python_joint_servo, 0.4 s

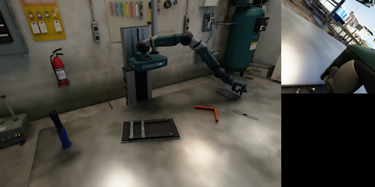R joints -44 74 66 -15 0, 600 547 20, 22 22 -95, 68 66 31, 0, tips 21 44 80, 18 47 124, 6 44 74. Torso joints 645. Base. Camera 1212 -543 600, -81 35 -47, 42 91 -5
arm.servo_j([-0.772, 1.290, 1.144, -0.254, 0.000])
arm.gripper.move(0.000)
arm.move_thumb(0.021, 0.044, 0.080)
arm.move_index(0.018, 0.047, 0.124)
arm.move_middle(0.006, 0.044, 0.074)
torso.move(0.645)
base.move(0.000, 0.000, 0.000)

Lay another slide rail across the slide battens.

arm.servo_j([-0.774, 1.322, 1.109, -0.251, 0.001])
arm.move_thumb(0.021, 0.044, 0.081)
arm.move_index(0.017, 0.048, 0.124)
